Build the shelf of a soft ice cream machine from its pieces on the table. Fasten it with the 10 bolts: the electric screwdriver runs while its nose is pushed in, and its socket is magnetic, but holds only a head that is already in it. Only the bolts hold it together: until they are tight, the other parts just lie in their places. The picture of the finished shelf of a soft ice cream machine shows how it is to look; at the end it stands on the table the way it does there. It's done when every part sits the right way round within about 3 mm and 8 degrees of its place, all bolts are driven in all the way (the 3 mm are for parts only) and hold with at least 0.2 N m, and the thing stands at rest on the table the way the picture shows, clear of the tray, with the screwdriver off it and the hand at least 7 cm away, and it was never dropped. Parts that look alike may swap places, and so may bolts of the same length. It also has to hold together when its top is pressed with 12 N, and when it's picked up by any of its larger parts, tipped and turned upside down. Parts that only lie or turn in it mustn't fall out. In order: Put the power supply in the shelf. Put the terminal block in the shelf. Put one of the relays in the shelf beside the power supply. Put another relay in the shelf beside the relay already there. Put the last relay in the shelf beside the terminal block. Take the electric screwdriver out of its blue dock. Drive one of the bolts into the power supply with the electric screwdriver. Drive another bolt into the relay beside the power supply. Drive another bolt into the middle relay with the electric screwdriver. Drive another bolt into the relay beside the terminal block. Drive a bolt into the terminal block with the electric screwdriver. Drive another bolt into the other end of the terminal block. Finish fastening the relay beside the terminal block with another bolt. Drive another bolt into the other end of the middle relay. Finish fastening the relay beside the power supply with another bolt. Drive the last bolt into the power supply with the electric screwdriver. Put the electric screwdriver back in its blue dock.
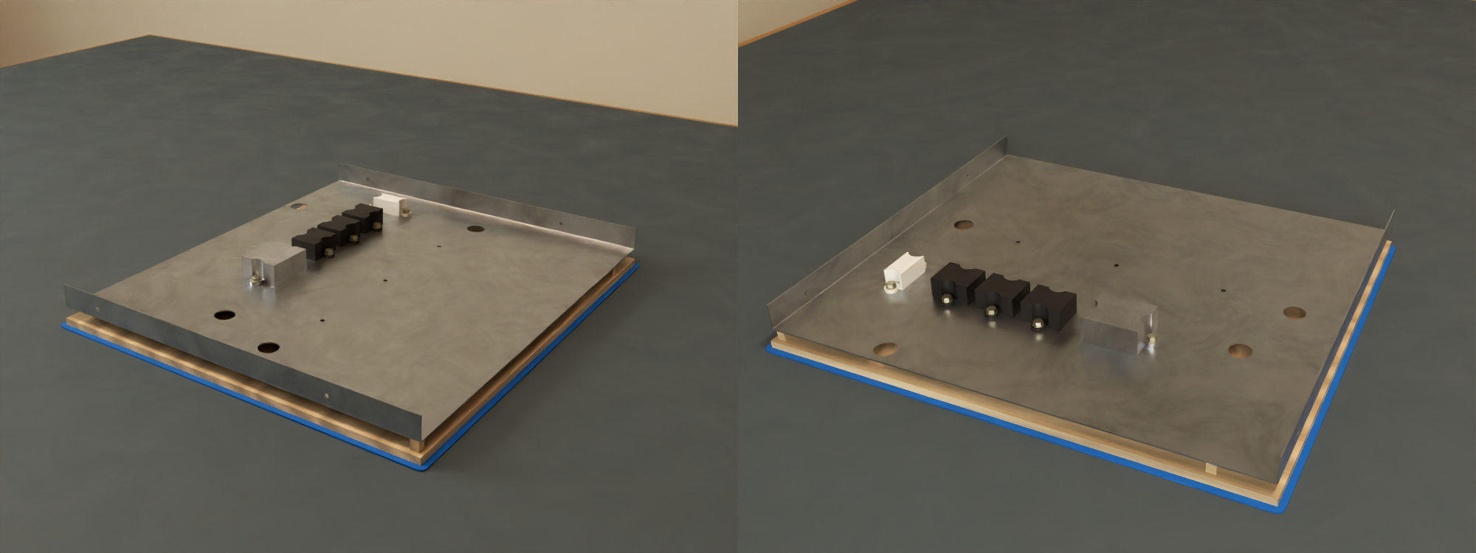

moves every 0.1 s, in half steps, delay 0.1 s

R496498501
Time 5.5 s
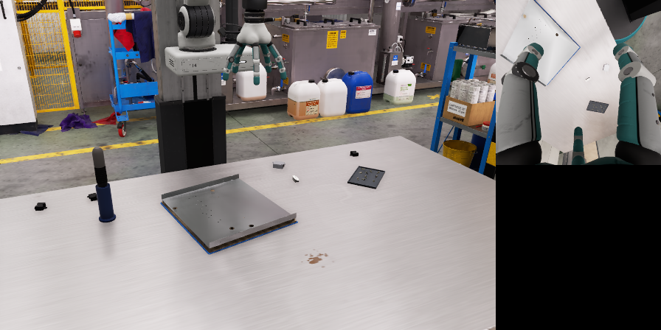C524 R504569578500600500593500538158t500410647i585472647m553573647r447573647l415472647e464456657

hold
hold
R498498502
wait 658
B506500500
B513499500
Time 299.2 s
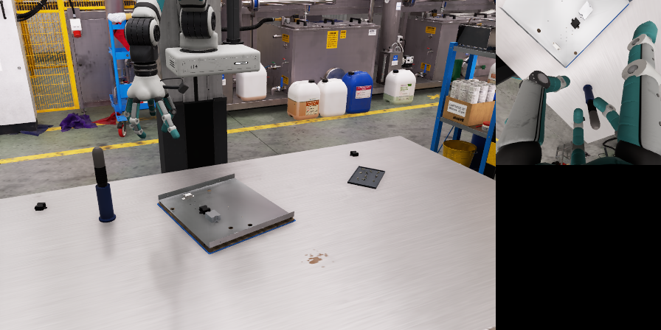C524 R429595531501600499410500457054t500465647i608465633m521528647r479528647l388464630e443476615

R400474508500512502500
R398482510500512502500
R399494512500512500500
R396500510500512500500
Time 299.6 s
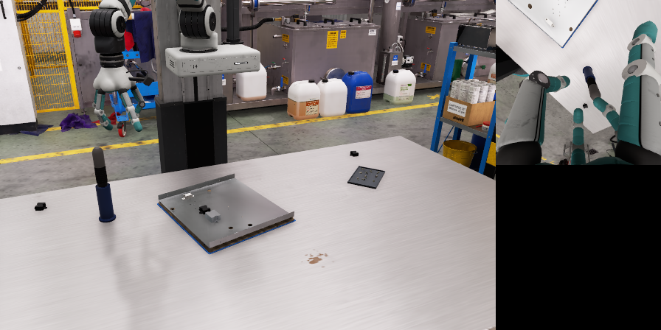C524 R408592532501600499406500465054t500465647i608465633m521528647r479528647l388464630e434477617

R396502510500512502500
R399508512500512502500
R401516513500512502500
R401524515500510500500
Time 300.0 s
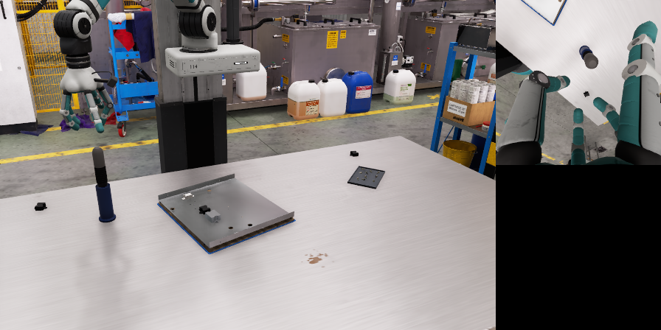C524 R388593534500600499404500472054t500465647i608465633m521528647r479528647l388464630e427481616

R403528517500510500500
R405536517500512502500
R409546512500510502500
R414556509498510502500
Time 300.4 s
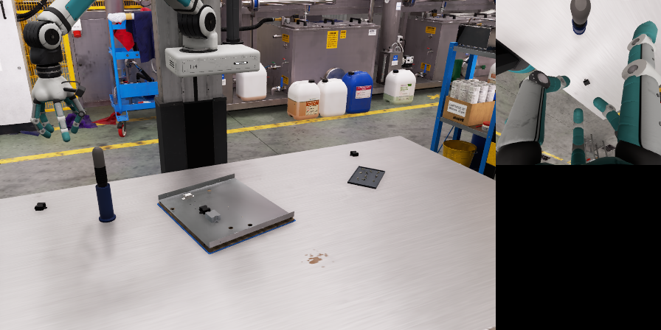C524 R365602537501600500402501481054t500465647i608465633m521528647r479528647l388464630e413492613

R421564510498510502500
R427572511498508502500
R435580510500506500500
R445588510500506500500
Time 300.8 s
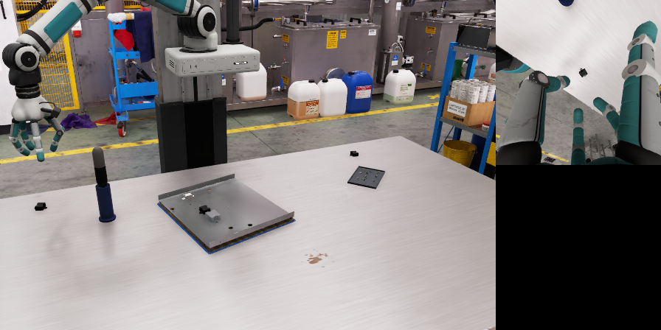C524 R349618539501600500401501487054t500465647i608465633m521528647r479528647l388464630e403507610

R455592510498506502500
R469592508498504502500
R480590503
R490576502
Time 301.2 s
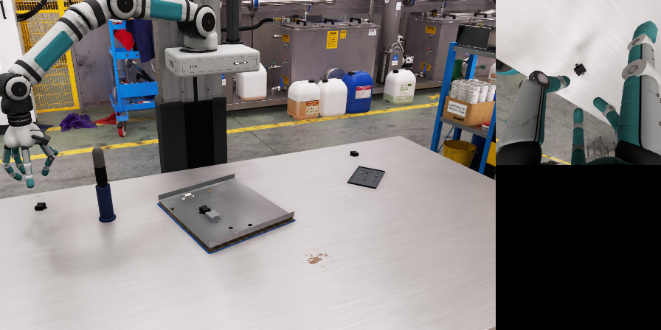C524 R341638540500600500401500490054t500465647i608465633m521528647r479528647l388464630e398525608

R494552503
R496526503498502502500
R501510504
hold
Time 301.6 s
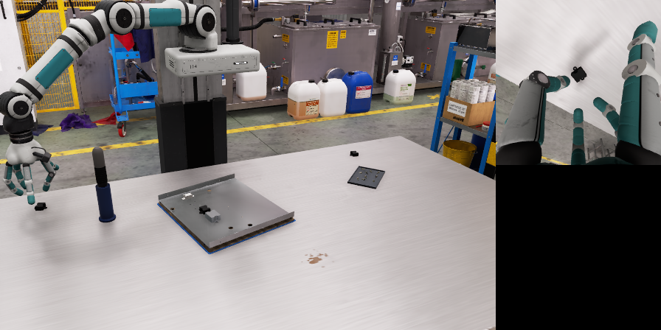C524 R340646540500600500400500491054t500465647i608465633m521528647r479528647l388464630e397531608

hold
hold
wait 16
R502500500
R505506495
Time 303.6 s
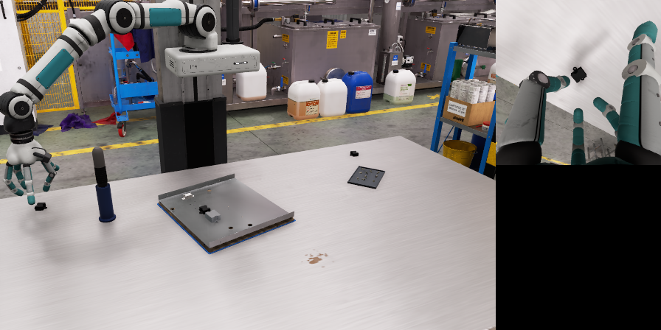C524 R340646540499600500400499491054t500465647i608465633m521528647r479528647l388464630e397531608

R511516492
R514530489500500498500
R515538491
R509536496
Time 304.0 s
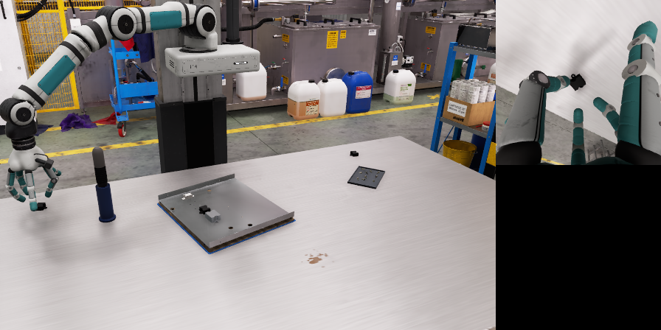C524 R343652538501600500400501491054t500465647i608465633m521528647r479528647l388464630e398538606

R504528499
R500520502
R502512502
R500506500
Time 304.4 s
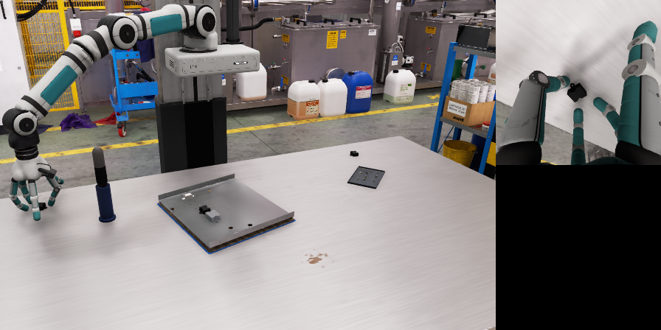C524 R343657537501600500400501491054t500465647i608465633m521528647r479528647l388464630e398543606

hold
hold
R500498502
hold
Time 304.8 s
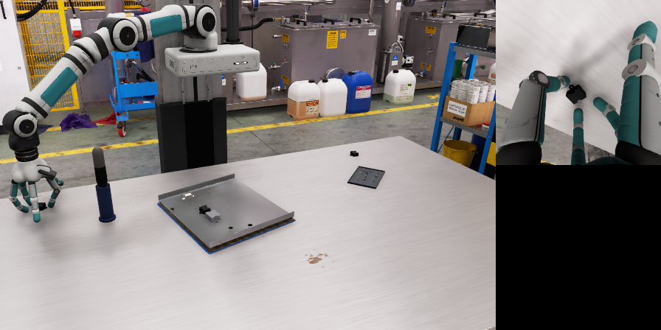C524 R343658537500600500400500491054t500465647i608465633m521528647r479528647l388464630e398544606

hold
hold
Rt500504500i505499496m497496500r502497500l499499499
Rt500508500m495494500r505494500
Rt500511500m493491500r506491500
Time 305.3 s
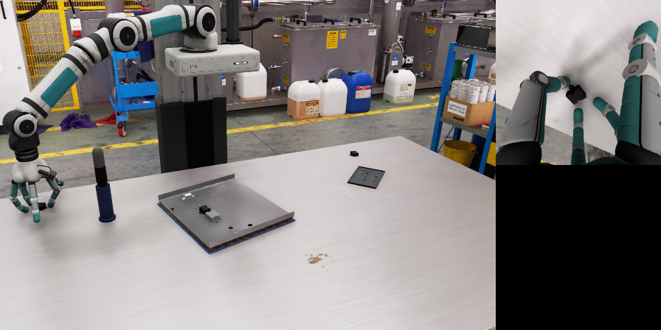C524 R343658537500600500400500491048t500469647i610465632m519526647r481526647l388464630e398545606

Rt500511500i503499497m493491500r507490500l499500499
Rt500511499m493490499r507490499
Rt500509499r507490499
Rm496495499r504495499
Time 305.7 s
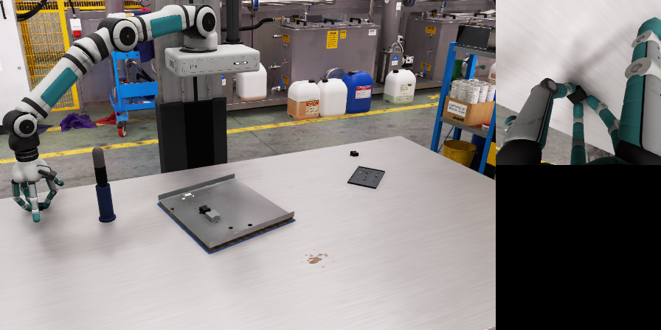C524 R343658537500600500400500491024t500481647i611464631m512516647r488516647l388464630e398544606

Rt500502499m498498499r501498499
Rt500508495i500499500m496495496r503495496l501500500
Rt500513492i497501503m494491494r506491494l503501503
Rt500515491i494502505m494490493r507490493l506502505
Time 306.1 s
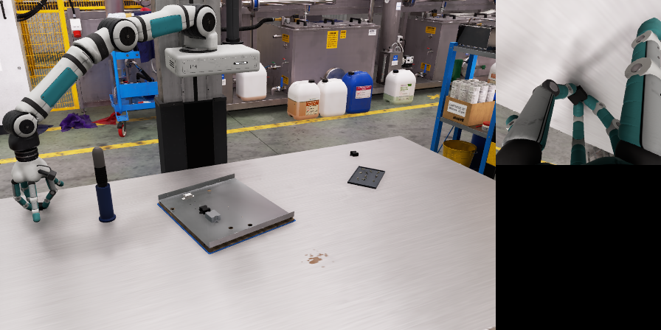C524 R343658537500600500400500491020t500481647i611464631m510514646r490514646l391465632e398545606

Ri492503506m495491495r506491495l506502505
Ri494502505r504491496l506502504
Rt500515491i494502504m496492496l505502504
Ri494502504m497492496l504501503
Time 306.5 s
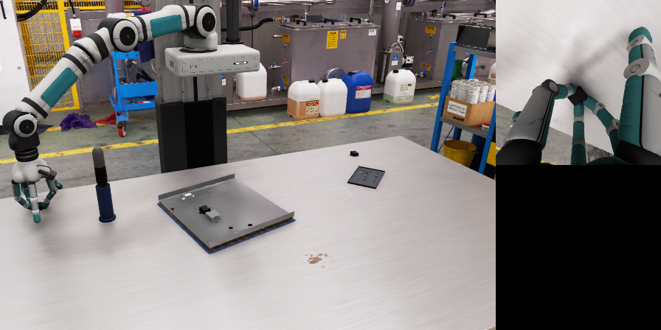C524 R343658537500600500400500491018t500481647i602467638m509513645r491514646l399467639e398545606

Rl505501503
Rt500516491i495502503r503491495l501500501
Ri495501503
Ri495501503l501501501
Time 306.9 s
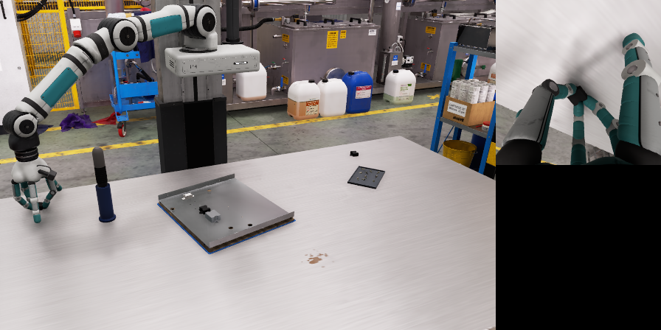C524 R343658537500600500400500491018t500481647i596469642m509513645r491513646l401467640e398545606

Rm498491496l501501501
Ri498501501l500500499
Rr502491495
Rr502491496
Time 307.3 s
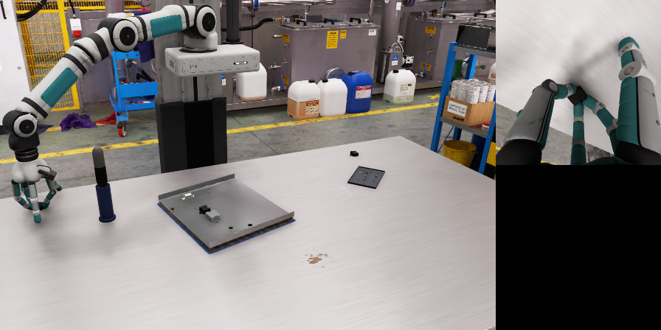C524 R343658537500600500400500491018t500481647i592470644m510513645r491513645l402468642e398545606

Ri499500500r501491496
R503494504
R505488507i498500500
R513476518i498501501m498492497
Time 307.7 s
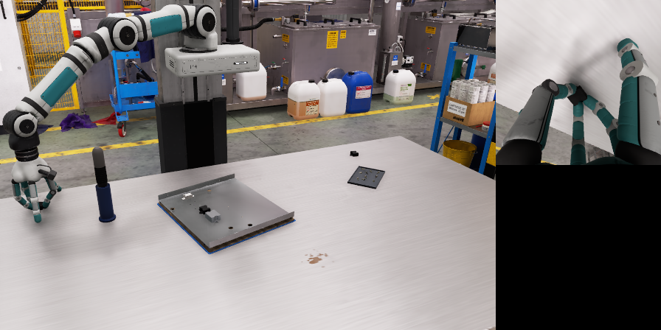C524 R343658537500600500400500491017t500482646i591470644m510513645r490512645l405469643e398542606

R525466536500498500500
R542460552500496500500m498491496
R559460561500496500500
R575462558502494500500
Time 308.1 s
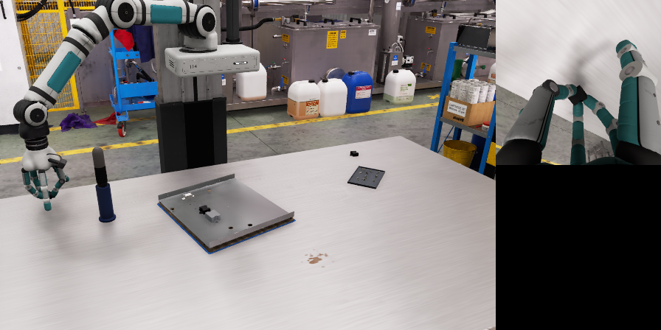C524 R350651545500600499401500489017t500483646i589471645m510513646r490512645l405469643e399527607

R586466552502492498500
R595470544502490498500
R598472537504490497500
R601474531504488497500
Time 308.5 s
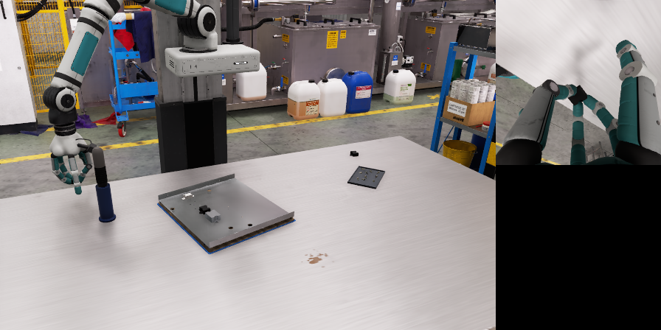C524 R369645555500600500401500483017t500483646i589471645m510513646r490512645l405469643e405506609

R604478524502488498500
R605482520502488498500
R604484516504488497500
R604484512504488497500
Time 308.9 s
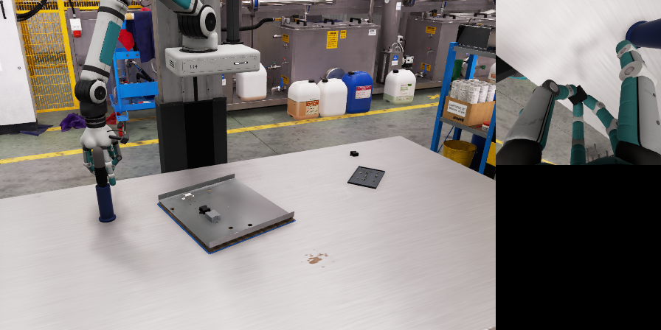C524 R393640560501600502404502473017t500483646i589471645m510513646r490512645l405469643e419493609

R607486509501488496500
R609490505501488496500t500515491r501492497
R610494501502486498500
R607498495502486498500
